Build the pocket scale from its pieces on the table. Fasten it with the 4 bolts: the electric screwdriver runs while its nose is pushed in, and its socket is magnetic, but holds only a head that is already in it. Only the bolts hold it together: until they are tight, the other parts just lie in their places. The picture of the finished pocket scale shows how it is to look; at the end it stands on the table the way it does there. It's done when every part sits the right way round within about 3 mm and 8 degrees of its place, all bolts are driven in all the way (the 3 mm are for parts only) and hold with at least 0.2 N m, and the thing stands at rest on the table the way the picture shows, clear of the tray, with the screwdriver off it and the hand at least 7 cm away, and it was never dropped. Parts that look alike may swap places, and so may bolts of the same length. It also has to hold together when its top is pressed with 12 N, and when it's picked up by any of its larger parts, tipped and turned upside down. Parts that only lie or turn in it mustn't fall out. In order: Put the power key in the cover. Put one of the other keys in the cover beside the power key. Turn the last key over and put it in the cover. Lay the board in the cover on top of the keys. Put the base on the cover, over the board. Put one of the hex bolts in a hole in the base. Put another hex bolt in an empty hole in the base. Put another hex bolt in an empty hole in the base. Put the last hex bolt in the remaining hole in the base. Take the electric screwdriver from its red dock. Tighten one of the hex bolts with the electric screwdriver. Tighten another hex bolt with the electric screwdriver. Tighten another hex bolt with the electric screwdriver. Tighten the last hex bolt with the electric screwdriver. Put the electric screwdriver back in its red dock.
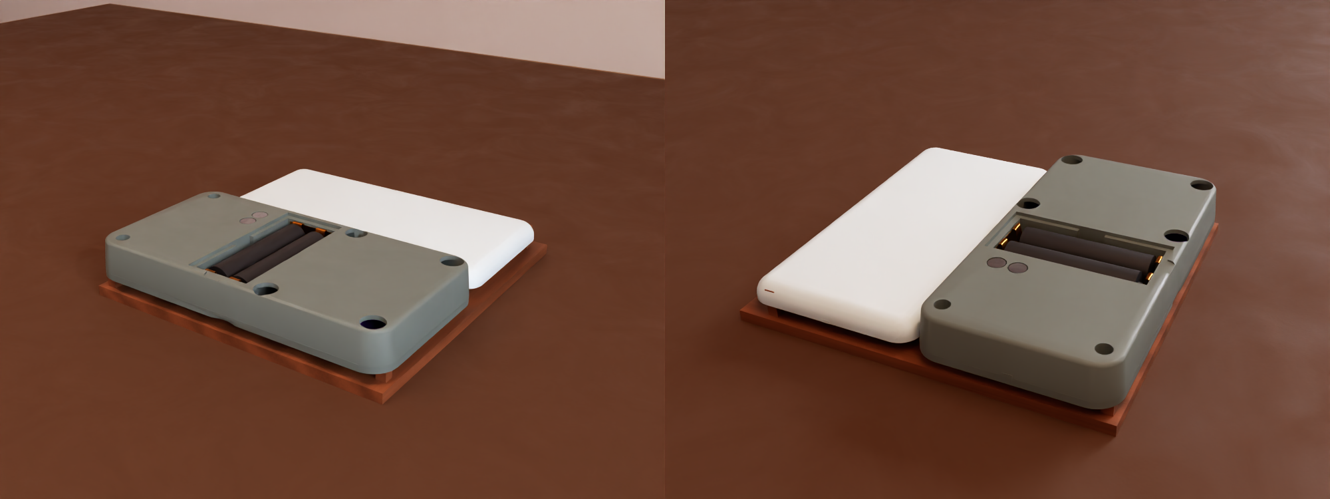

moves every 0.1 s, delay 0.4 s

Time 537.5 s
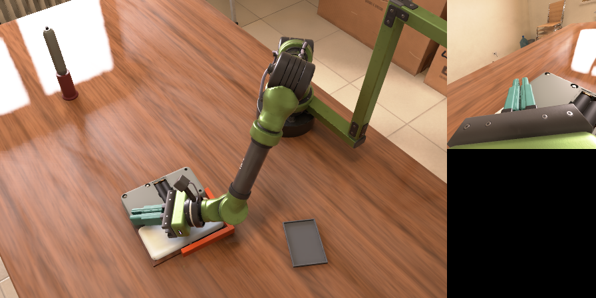C550 R447719383403524506506500600006e530638409

hold
hold
hold
hold
hold
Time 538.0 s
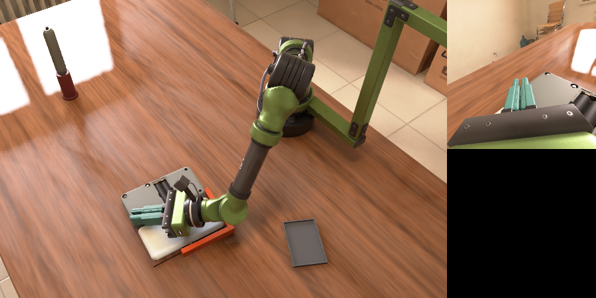C550 R447719383403524506506500600006e530638409

hold
R499502500
R499501500
R499500500
hold
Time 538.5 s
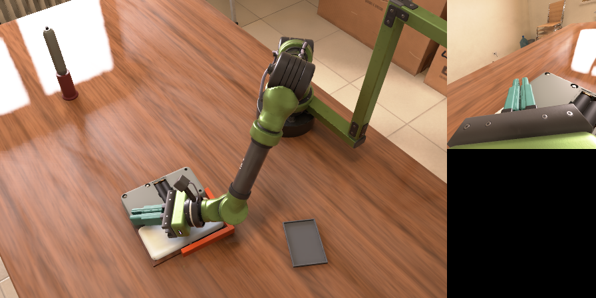C550 R447719383403524506506500600006e530638409

hold
R499501500
hold
R499502500
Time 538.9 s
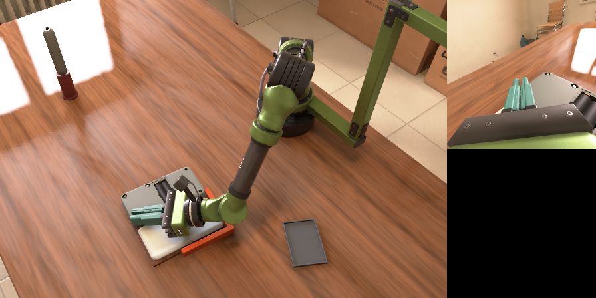C550 R447719383403525506506499600006e530637410

hold
hold
R499503500
hold
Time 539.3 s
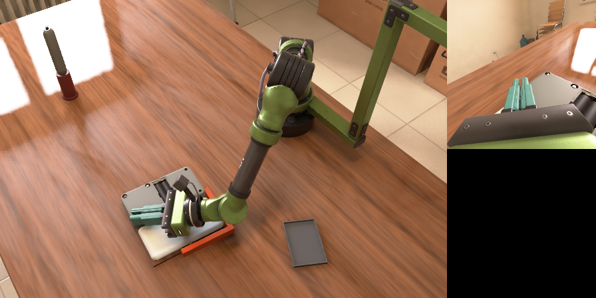C550 R447719383403525506506499600006e530637410

hold
hold
hold
hold
hold
